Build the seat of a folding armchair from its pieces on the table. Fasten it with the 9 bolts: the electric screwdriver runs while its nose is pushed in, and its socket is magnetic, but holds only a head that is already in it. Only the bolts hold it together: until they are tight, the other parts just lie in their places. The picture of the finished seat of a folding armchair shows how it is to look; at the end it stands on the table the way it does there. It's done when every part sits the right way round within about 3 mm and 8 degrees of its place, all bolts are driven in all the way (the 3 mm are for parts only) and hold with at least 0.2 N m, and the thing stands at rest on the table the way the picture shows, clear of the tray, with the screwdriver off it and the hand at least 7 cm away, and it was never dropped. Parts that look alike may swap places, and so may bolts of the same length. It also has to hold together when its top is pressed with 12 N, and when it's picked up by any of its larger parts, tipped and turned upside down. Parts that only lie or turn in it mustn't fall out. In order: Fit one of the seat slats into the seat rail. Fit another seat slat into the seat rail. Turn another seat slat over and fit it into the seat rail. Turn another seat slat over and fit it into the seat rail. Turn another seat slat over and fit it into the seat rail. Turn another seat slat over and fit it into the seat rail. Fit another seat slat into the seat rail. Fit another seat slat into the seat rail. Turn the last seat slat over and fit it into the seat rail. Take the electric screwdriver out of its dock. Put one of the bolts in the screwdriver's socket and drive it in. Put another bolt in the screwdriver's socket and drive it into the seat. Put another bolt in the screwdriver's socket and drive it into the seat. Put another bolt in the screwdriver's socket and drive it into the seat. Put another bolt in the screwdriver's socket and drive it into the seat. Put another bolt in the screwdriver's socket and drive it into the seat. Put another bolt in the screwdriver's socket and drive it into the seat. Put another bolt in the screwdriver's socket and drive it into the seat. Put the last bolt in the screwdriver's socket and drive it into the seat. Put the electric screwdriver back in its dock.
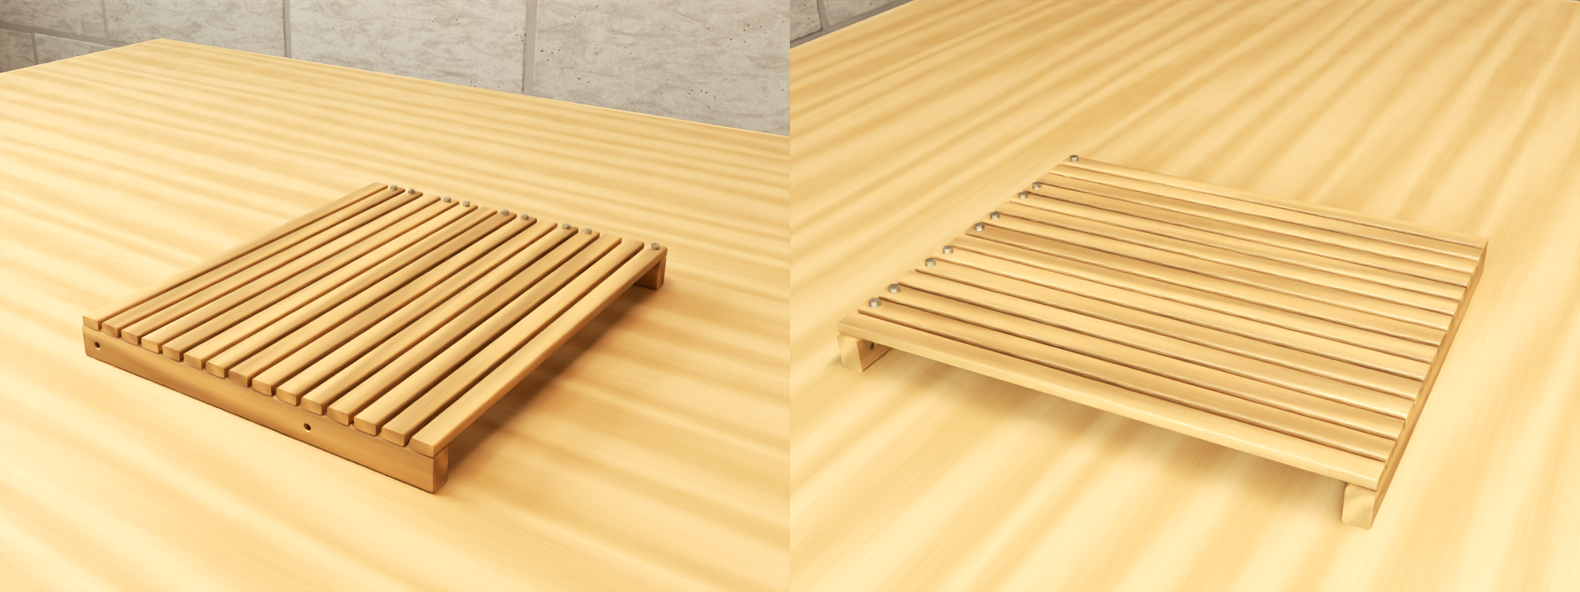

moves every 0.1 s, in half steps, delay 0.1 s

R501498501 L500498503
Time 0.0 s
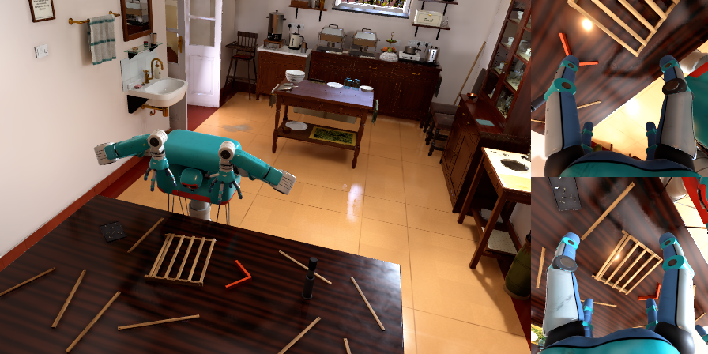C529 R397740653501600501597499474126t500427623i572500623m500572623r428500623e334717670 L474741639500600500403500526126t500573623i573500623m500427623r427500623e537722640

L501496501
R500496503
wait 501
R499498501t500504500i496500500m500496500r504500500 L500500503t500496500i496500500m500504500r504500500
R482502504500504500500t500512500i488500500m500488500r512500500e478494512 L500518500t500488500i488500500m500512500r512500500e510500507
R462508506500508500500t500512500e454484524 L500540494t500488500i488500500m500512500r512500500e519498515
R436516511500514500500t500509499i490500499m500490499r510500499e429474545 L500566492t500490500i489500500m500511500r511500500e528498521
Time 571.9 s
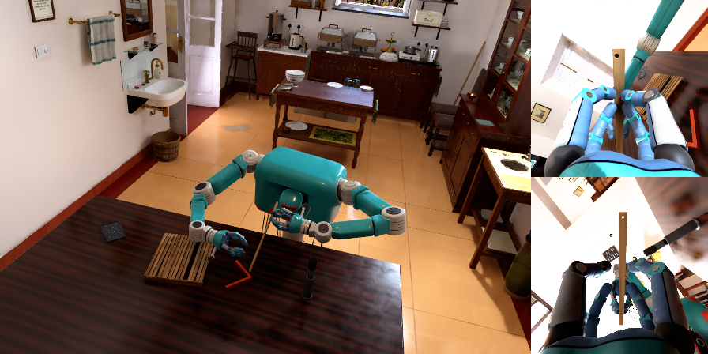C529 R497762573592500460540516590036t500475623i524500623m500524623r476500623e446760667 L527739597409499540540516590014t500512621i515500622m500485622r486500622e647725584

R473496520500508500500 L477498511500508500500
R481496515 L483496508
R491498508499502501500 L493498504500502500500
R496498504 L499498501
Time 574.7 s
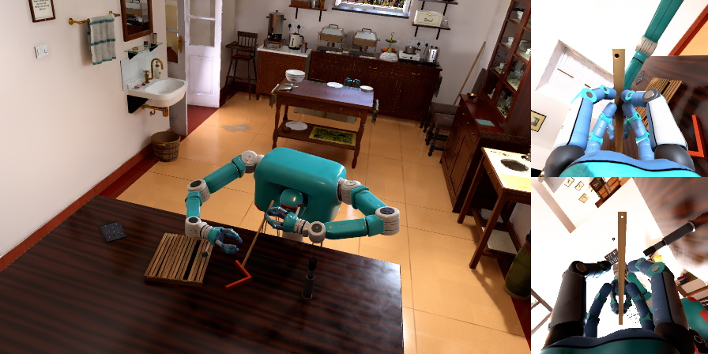C529 R491762576590500456544517588036t500475623i524500623m500524623r476500623e440761673 L523739598411499545544517588014t500512621i515500622m500485622r486500622e641725583

hold
hold
hold
hold
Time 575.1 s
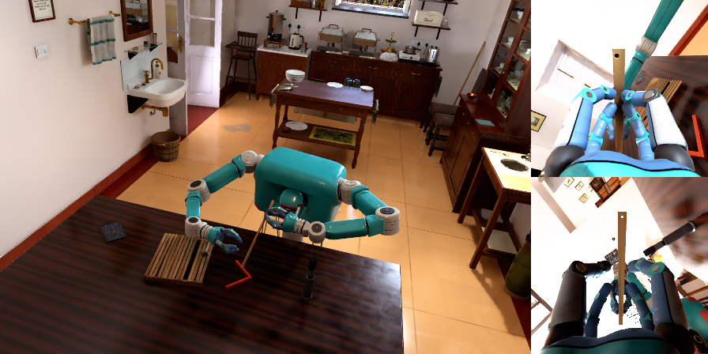C529 R491762576590500456544517588036t500475623i524500623m500524623r476500623e440761673 L523739598411499545544517588014t500512621i515500622m500485622r486500622e641725583

hold
hold
hold
hold
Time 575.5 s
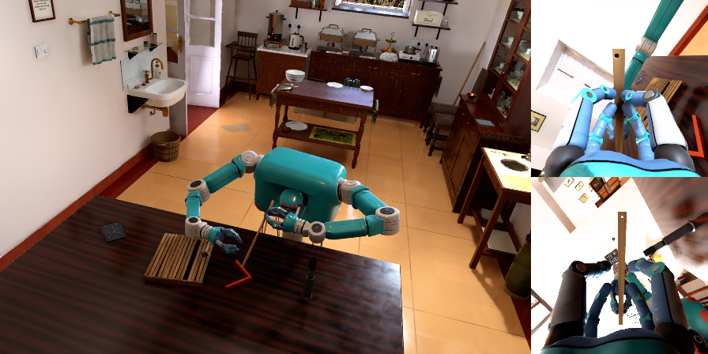C529 R491762576590500456544517588036t500475623i524500623m500524623r476500623e440761673 L523739598411499545544517588014t500512621i515500622m500485622r486500622e641725583

hold
hold
hold
hold
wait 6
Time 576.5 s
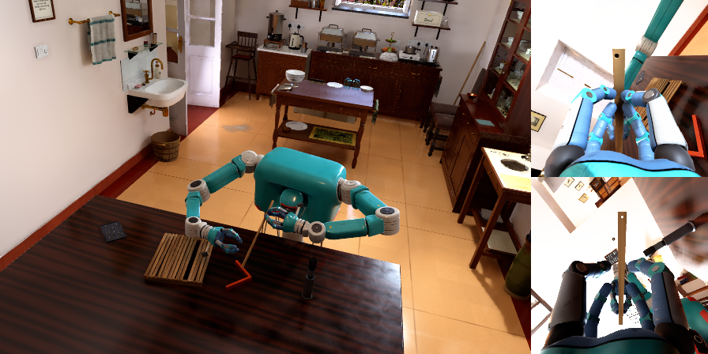C529 R491762576590500456544517588036t500475623i524500623m500524623r476500623e440761673 L523739598411499545544517588014t500512621i515500622m500485622r486500622e641725583

hold
hold
hold
hold
